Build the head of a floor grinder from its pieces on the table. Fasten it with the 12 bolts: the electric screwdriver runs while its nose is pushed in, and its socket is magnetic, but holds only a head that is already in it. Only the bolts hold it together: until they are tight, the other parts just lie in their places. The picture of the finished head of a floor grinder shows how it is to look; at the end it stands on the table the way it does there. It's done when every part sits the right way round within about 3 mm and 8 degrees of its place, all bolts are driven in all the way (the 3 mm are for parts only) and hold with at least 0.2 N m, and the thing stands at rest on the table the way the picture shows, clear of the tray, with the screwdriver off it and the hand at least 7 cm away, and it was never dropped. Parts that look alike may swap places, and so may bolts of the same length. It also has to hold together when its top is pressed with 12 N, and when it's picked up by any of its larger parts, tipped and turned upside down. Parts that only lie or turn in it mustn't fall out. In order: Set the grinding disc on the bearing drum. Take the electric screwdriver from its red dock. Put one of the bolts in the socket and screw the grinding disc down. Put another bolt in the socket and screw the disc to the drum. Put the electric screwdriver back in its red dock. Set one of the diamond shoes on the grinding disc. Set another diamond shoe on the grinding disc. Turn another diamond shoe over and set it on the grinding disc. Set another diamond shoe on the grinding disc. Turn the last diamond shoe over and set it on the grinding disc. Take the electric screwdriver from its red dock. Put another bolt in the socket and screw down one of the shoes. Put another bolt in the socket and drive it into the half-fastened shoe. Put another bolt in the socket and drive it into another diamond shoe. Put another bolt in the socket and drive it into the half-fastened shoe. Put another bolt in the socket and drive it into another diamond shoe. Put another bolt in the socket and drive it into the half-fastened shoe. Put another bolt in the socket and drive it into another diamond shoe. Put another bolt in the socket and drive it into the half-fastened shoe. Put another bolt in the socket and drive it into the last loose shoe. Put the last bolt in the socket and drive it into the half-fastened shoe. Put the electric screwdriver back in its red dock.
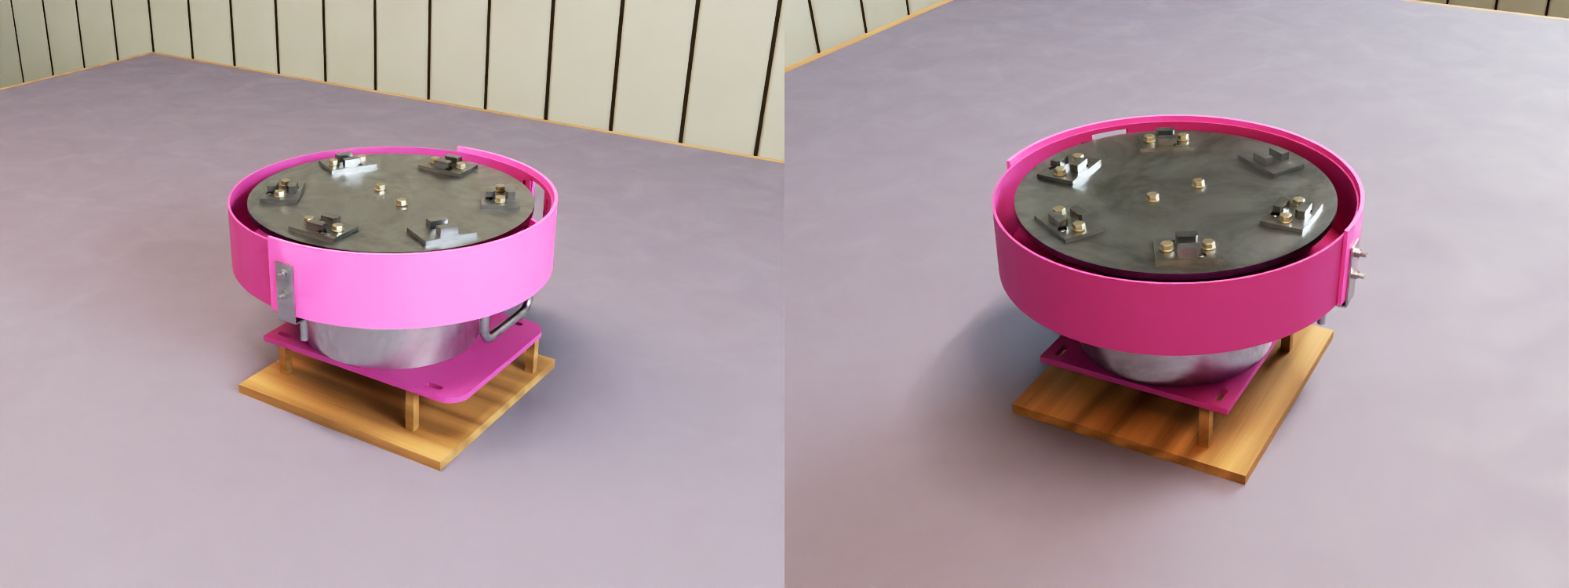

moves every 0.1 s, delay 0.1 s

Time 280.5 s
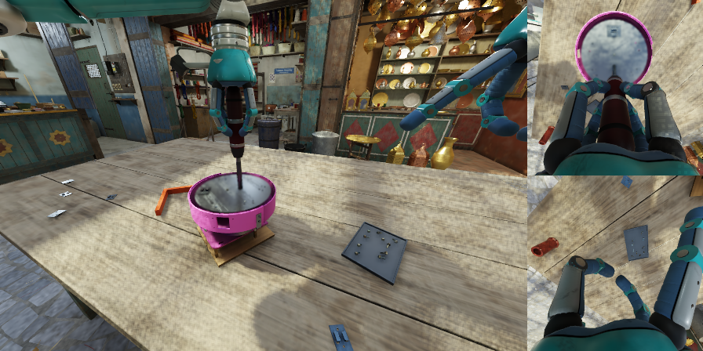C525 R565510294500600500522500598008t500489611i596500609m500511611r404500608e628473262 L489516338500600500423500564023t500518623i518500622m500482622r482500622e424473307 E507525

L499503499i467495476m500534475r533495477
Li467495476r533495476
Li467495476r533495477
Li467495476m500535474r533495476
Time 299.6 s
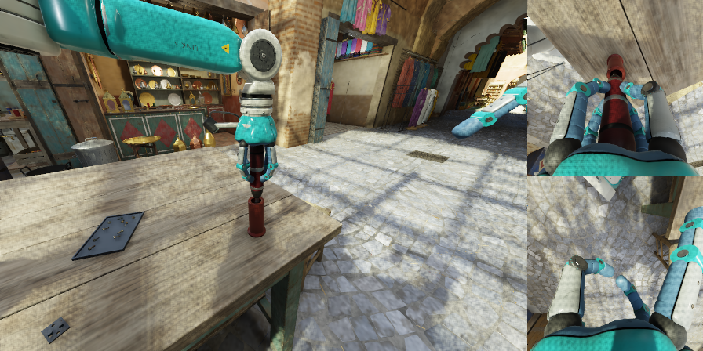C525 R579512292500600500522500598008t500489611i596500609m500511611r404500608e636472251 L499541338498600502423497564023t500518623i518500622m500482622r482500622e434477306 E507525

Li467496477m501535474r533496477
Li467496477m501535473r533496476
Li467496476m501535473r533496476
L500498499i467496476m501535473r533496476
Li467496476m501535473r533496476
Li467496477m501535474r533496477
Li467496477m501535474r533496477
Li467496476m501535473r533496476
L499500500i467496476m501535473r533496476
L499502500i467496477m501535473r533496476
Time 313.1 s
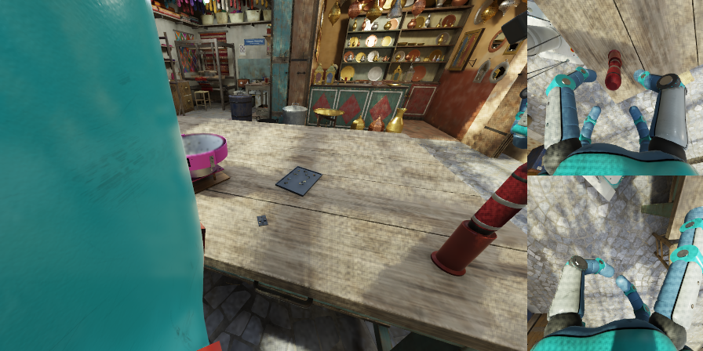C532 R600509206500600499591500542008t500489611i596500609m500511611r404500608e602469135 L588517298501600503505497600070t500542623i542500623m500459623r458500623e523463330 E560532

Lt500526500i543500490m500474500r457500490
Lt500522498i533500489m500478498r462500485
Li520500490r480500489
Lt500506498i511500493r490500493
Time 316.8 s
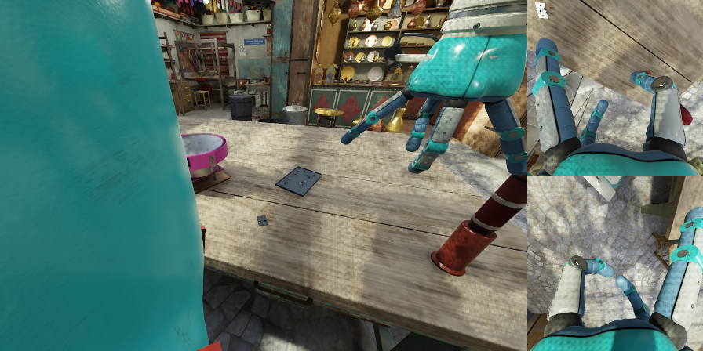C532 R600509206500600500591500542008t500489611i596500609m500511611r404500608e602469135 L551526304505599509554490583043t500534624i588500615m500478622r411500615e498465352 E560532

L448518507504520501500t500507500i508500494m500488493r491500492
L448516507504520501500t500507497i510500492m500482500r491500493
L455512506503518501500t500500495i507500494m500495495r492500494
L475506503501510501500t500499495m500499496
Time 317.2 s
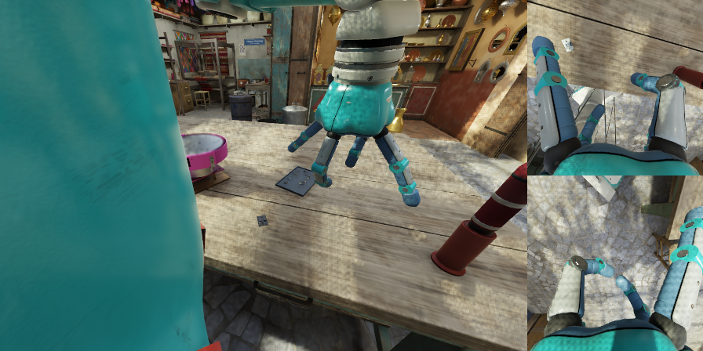C532 R600509206500600499591500542008t500489611i596500609m500511611r404500608e602469135 L527535308508599513577486562054t500536620i593500612m500469616r407500611e482467359 E560532

Lt500497495
L500499500
Lt500497497
Lt500498501m500503499r501500501
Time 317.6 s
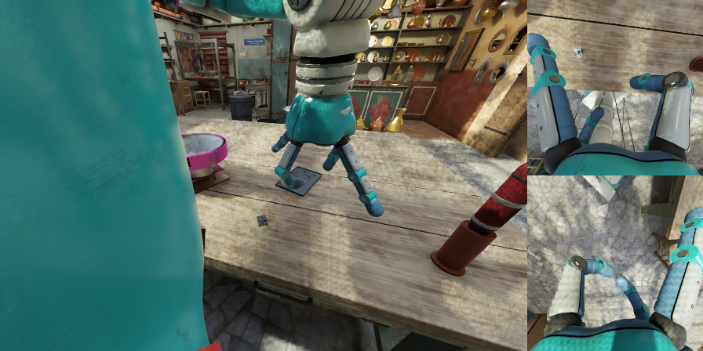C532 R600509206500600499591500542008t500489611i596500609m500511611r404500608e602469135 L521536309508599513583486554052t500533614i594500610m500468613r403500608e477468361 E560532

Lt500496501i499500500m500508497r503500502
Lt500493499i496500503m500513495r506500505
Lt500501499i503500497m500498500r499500499
Lt500502498i506500495m500494502
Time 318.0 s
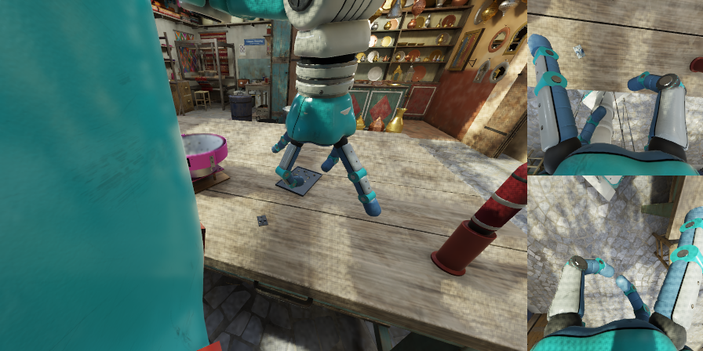C532 R600509206500600499591500542008t500489611i596500609m500511611r404500608e602469135 L521537309508599513583486555041t500529614i592500612m500475610r406500611e477468361 E560532

Lt500504499
Li503500497
Li502500498
hold
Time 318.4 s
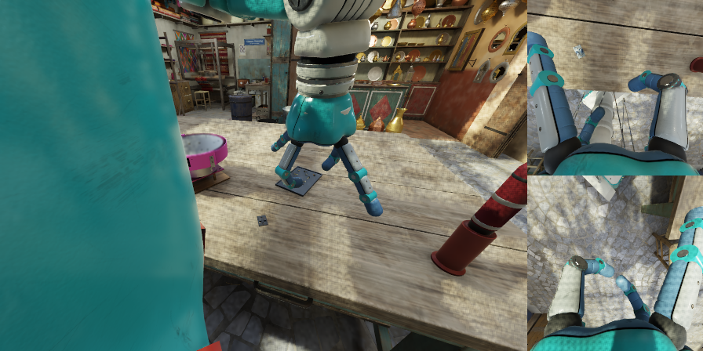C532 R600509206500600499591500542008t500489611i596500609m500511611r404500608e602469135 L521537309508599513583486555049t500531612i596500609m500469612r404500609e477468361 E560532

Li502500498
Li503500497
hold
hold
Li502500498
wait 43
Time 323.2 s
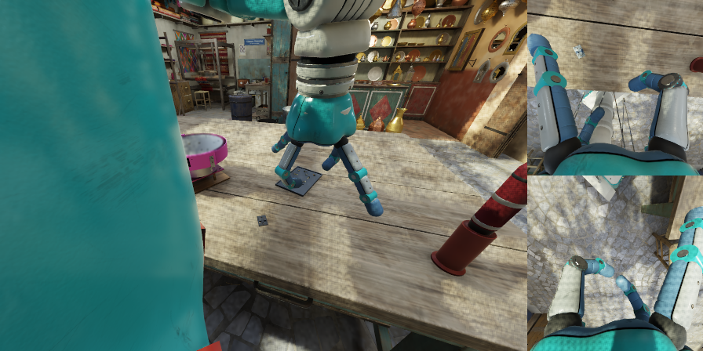C532 R600509206500600499591500542008t500489611i596500609m500511611r404500608e602469135 L521537309508599513583486555050t500532612i594500611m500469612r404500608e477468361 E560532

hold
hold
hold
hold
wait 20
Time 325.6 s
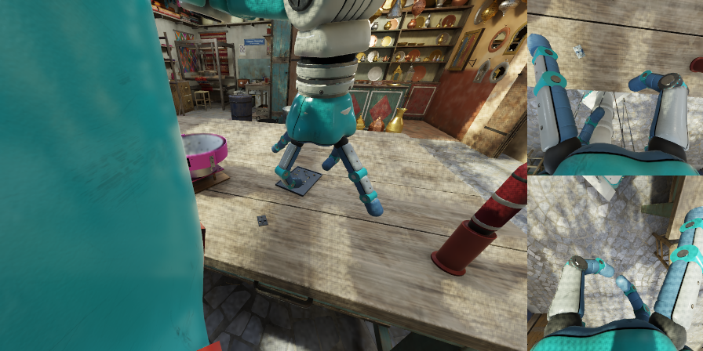C532 R600509206500600499591500542008t500489611i596500609m500511611r404500608e602469135 L521537309508599513583486555050t500532612i594500611m500469612r404500608e477468361 E560532

hold
hold
hold
hold
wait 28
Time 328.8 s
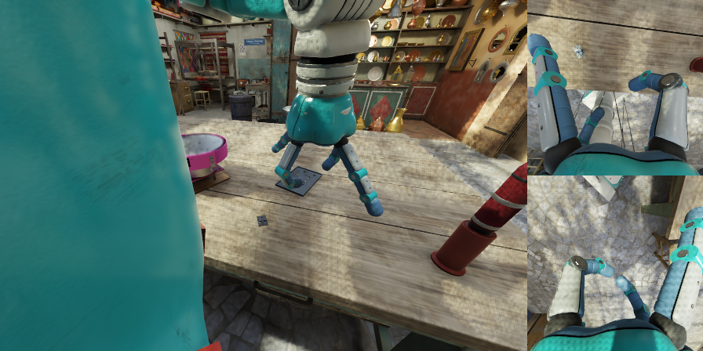C532 R600509206500600499591500542008t500489611i596500609m500511611r404500608e602469135 L521537309508599513583486555050t500532612i594500611m500469612r404500608e477468361 E560532

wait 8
L499500499500499500500t500495499m500504499
L497505499500497501500
L494513499500494501500m500504499
L491523500500490501500m500505500
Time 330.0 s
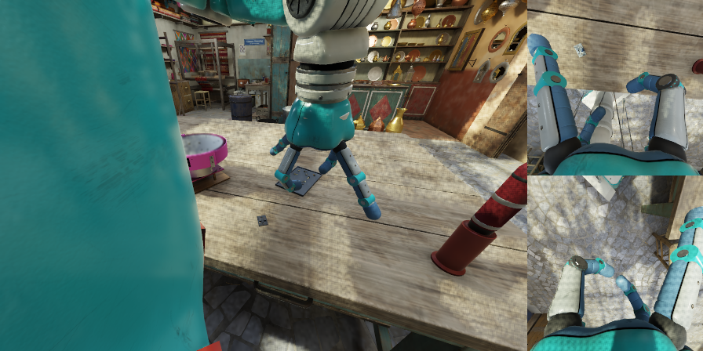C532 R600509206500600500591500542008t500489611i596500609m500511611r404500608e602469135 L520539309506599514581487557043t500528611i594500611m500472611r404500608e478469361 E560532

L487531502500486501500t500497500m500505500
L483536504499484502500t500496499m500502499r501500500
L481538505499483502500t500492497i501500499m500506496r503500503
L482539506500482502500t500490496i498500502m500510494r505500504
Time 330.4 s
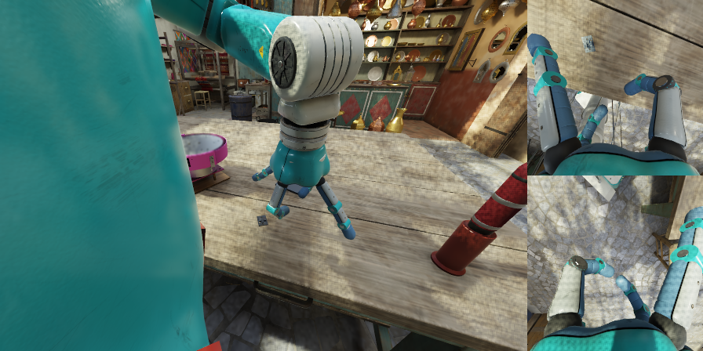C532 R600509206500600500591500542008t500489611i596500609m500511611r404500608e602469135 L514554310501599513567490574035t500524611i594500611m500476611r404500609e476479361 E560532

L484537506501483501500t500493497i495500504r505500504e489521498
L486535505501486501500t500504502i501500499m500497503r498500498
L489529504500490501500i504500497
L492521501500493501500t500506503
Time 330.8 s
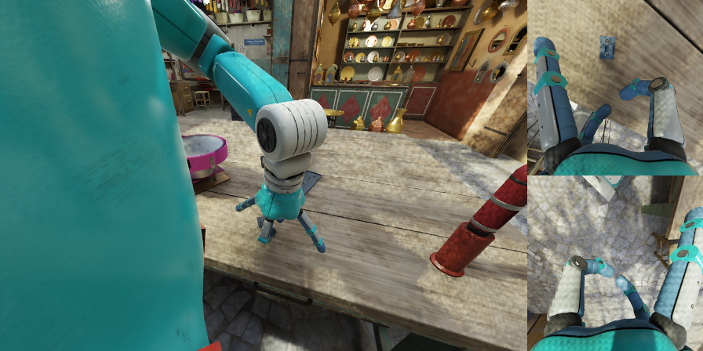C532 R600510206500600500591500542008t500489611i596500609m500511611r404500608e602470135 L508571312495599514548490587024t500519609i591500613m500482608r407500611e471490360 E560532

L496512500i504500496
hold
L499500499i503500497
hold
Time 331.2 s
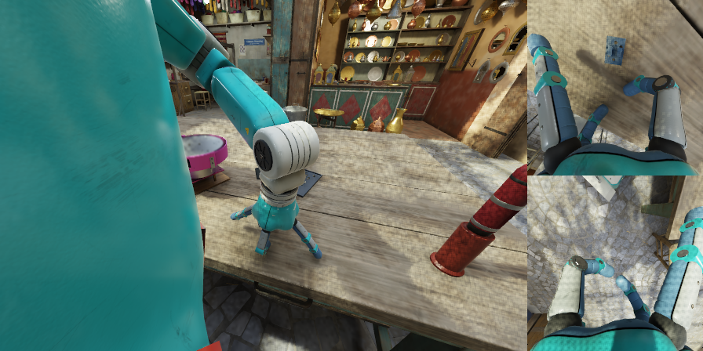C532 R600510206500600499591500542008t500489611i596500609m500511611r404500608e602470135 L506576313494599514544490589033t500523611i593500611m500477611r404500608e469494359 E560532

Li503500497
Li503500497
Li503500497
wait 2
L500498500500499500500
hold
L499498500
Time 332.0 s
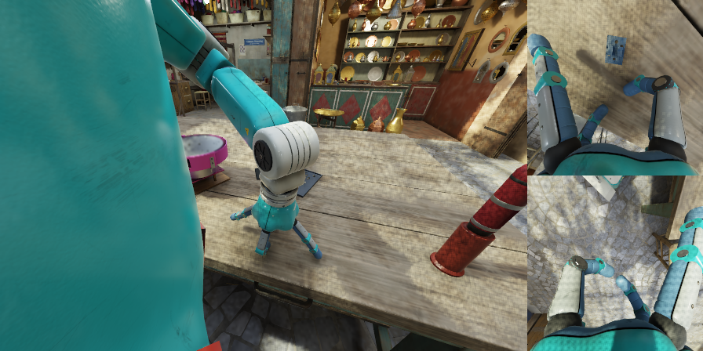C532 R600510206500600499591500542008t500489611i596500609m500511611r404500608e602470135 L506576313494599513544491590033t500523611i594500611m500477611r404500608e469494359 E560532

hold
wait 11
L499499501500498499500
L498499506499493498500
L496499512497484497500
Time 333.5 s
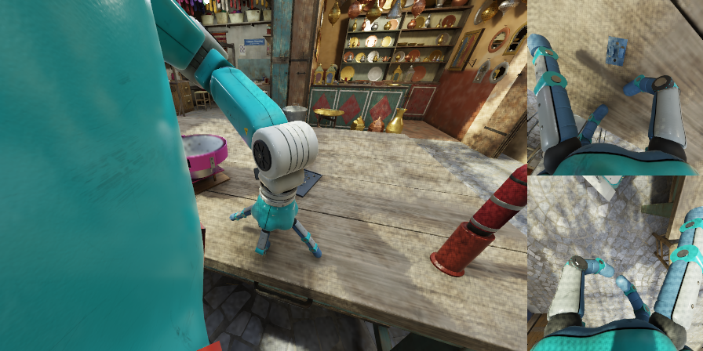C532 R600510206500600499591500542008t500489611i596500609m500511611r404500608e602470135 L506576313494599513541490591033t500523611i594500611m500477611r404500608e469494359 E560532

L492499521495473495500e471486506
L490499527494466494500
L491500526494468495500
L493502520496475497500
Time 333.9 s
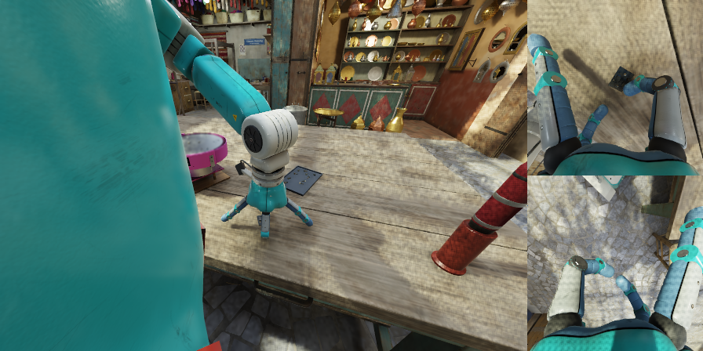C532 R600509206500600499591500542008t500489611i596500609m500511611r404500608e602469135 L503576323498600504500496600033t500523611i594500611m500477611r404500608e457488361 E560532

L496503511498486499500
L498502505499494500500
hold
hold
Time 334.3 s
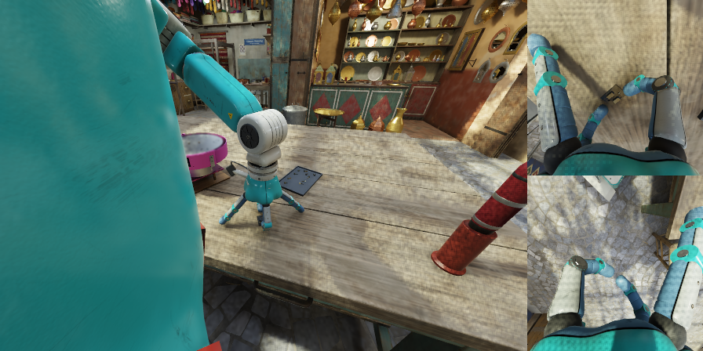C532 R600509206500600499591500542008t500489611i596500609m500511611r404500608e602469135 L502577327499600500481500598033t500523611i594500611m500477611r404500608e450485361 E560532

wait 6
L500499499
L500501498
L499502498
L499502499
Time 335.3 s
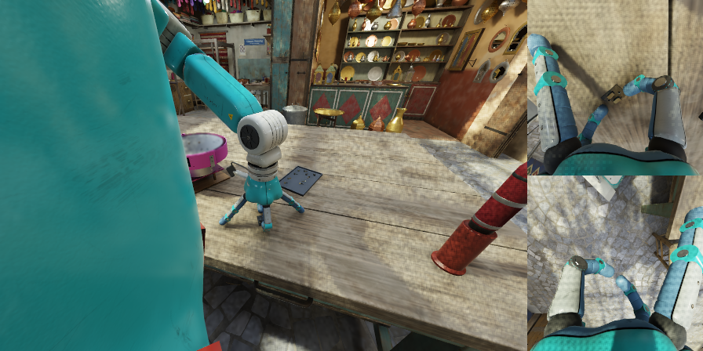C532 R600509206500600499591500542008t500489611i596500609m500511611r404500608e602469135 L502578327499600500481500598033t500523611i594500611m500477611r404500608e451486361 E560532

L499502499
L499502499
L499499500
hold
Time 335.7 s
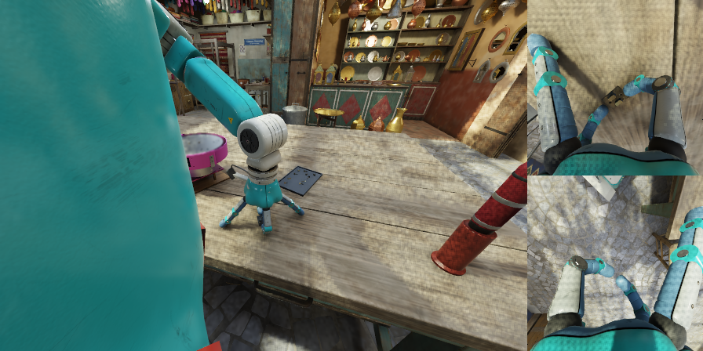C532 R600509206500600499591500542008t500489611i596500609m500511611r404500608e602469135 L502579326499600500481500598033t500523611i594500611m500477611r404500608e451487361 E560532

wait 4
Lt500500501
Lm500499501
hold
L499501499t500497500i503500498m500503501
Lt500495500m500505500
hold
Lt500502500m500504500
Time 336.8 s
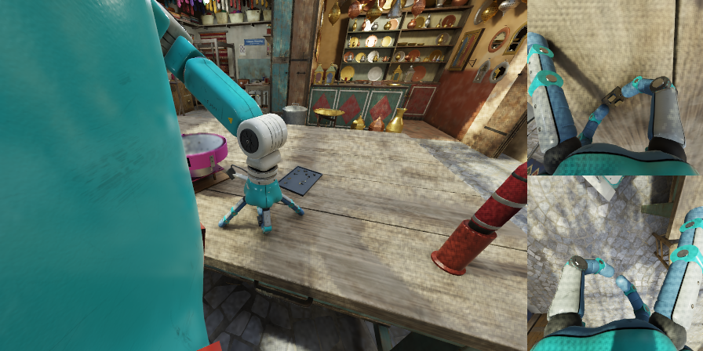C532 R600509206500600500591500542008t500489611i596500609m500511611r404500608e602469135 L502579326499600500481500598027t500520611i595500609m500479611r404500608e451487361 E560532

Lt500501500m500501500
Lt500499499i497500502m500504498r503500503
L499500501t500497499i495500504r505500504
L499498500i495500504
L499494500i495500504m500504499r505500504
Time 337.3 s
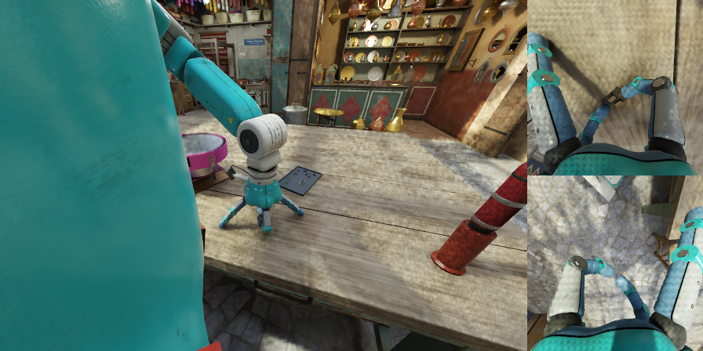C532 R600509206500600500591500542008t500489611i596500609m500511611r404500608e602469135 L502579326499600500481500598026t500520610i594500610m500480610r405500610e451487361 E560532

L499489499i495500504r505500504
L499486499i495500504r505500504
L499489500t500497499i494500504m500505498r506500504
Li495500504r506500504
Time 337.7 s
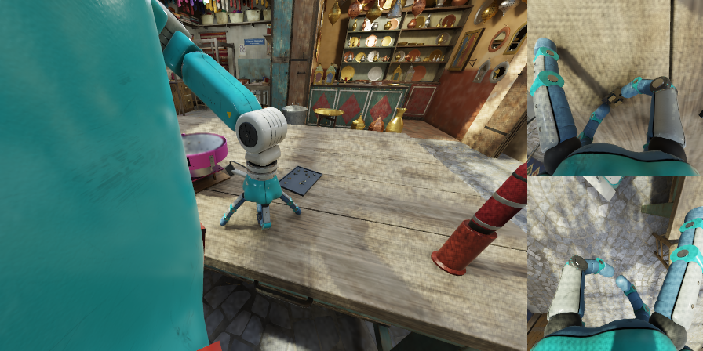C532 R600509206500600499591500542008t500489611i596500609m500511611r404500608e602469135 L501576326499600500481500598026t500520611i589500615m500480611r411500614e450485361 E560532

hold
Lr504500502
Li502500499
Li503500498r502500501
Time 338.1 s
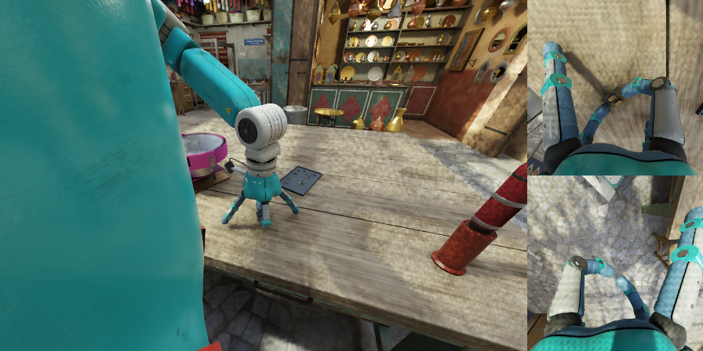C532 R600509206500600499591500542008t500489611i596500609m500511611r404500608e602469135 L501575326499600500481500598026t500520611i584500618m500481611r417500618e450484361 E560532

Lr501500501
hold
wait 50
L500497499
L500492500
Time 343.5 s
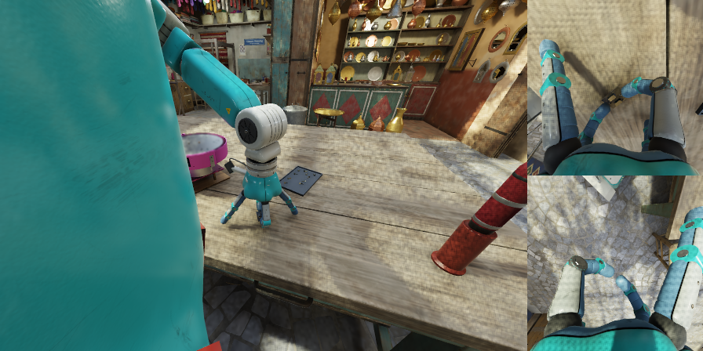C532 R600509206500600499591500542008t500489611i596500609m500511611r404500608e602469135 L501575326499600500481500598026t500520611i587500616m500481611r419500619e450484361 E560532

L499484500
L499471499
L499459499
L498454503500499500500
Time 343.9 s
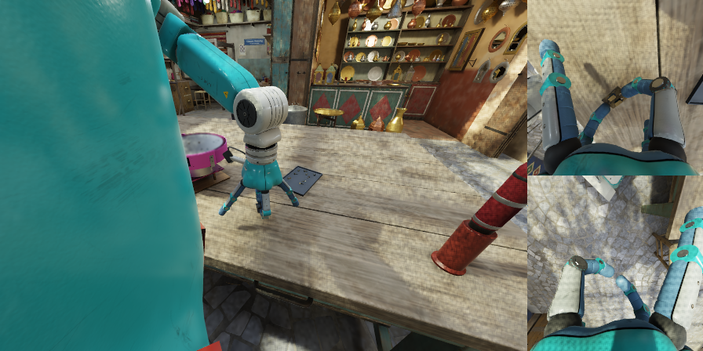C532 R600509206500600499591500542008t500489611i596500609m500511611r404500608e602469135 L501566326499600500481500598026t500520611i587500616m500481611r419500619e448480361 E560532

L496456508499496500500
L490465519499492501500
L485475529499488501500
L480484538499483501500
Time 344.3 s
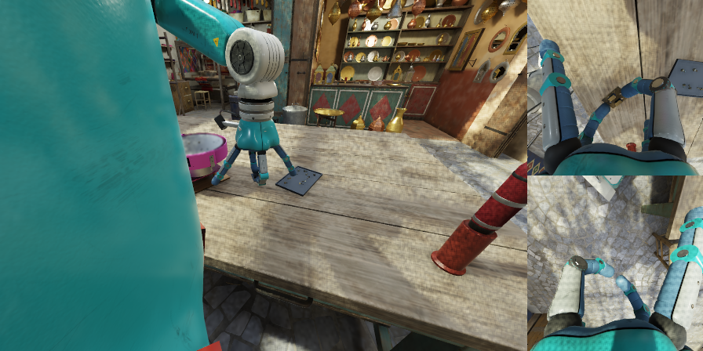C532 R600509206500600499591500542008t500489611i596500609m500511611r404500608e602469135 L498549332499600500473500596026t500520611i587500616m500481611r419500619e441466360 E560532

L477490542499481502500
L477494545500480502500
L478495546500480502500
L476495545500480503500
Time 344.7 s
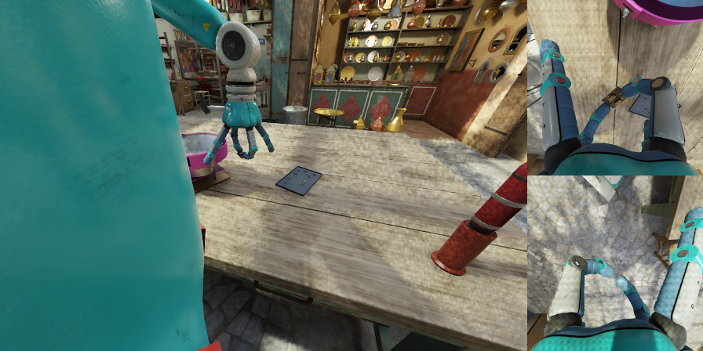C532 R600509206500600500591500542008t500489611i596500609m500511611r404500608e602469135 L489546351497600498446500584026t500520611i587500616m500481611r419500619e429455355 E560532

L474496543500480502500
L473496544501479502500
L474495544501479503500
L474494544500480503500
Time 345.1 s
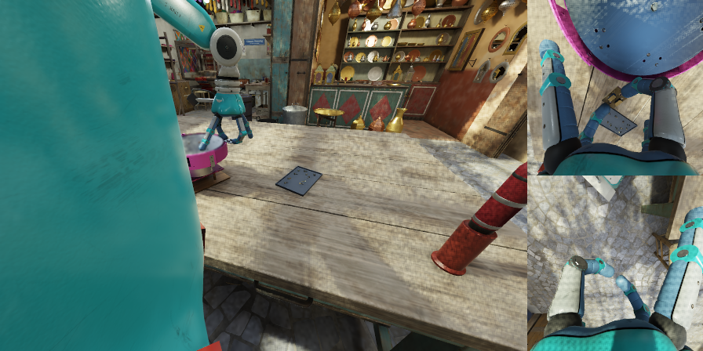C532 R600509206500600500591500542008t500489611i596500609m500511611r404500608e602469135 L477544371494600497422497563026t500520611i587500616m500481611r419500619e425450351 E560532

L474494543500480502500
L477495540501482502500
L481496536501484503500t500496498
L486497527501488502500
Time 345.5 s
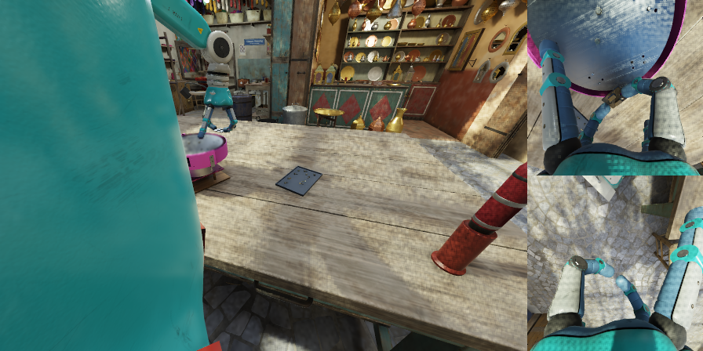C532 R600509206500600500591500542008t500489611i596500609m500511611r404500608e602469135 L467543390492600494408494538026t500520611i587500616m500481611r419500619e425450351 E560532

L492497516501493501500
L495497507501496501500
hold
L500499500
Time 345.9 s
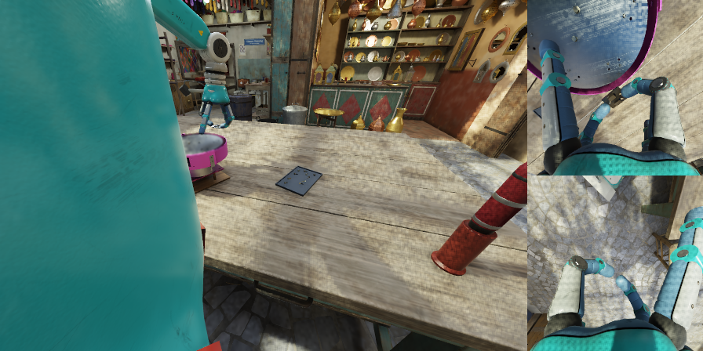C532 R600509206500600500591500542008t500489611i596500609m500511611r404500608e602469135 L464542396490599494404492528026t500520611i587500616m500481611r419500619e426452352 E560532

hold
hold
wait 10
L498498499
L495499497499500499500
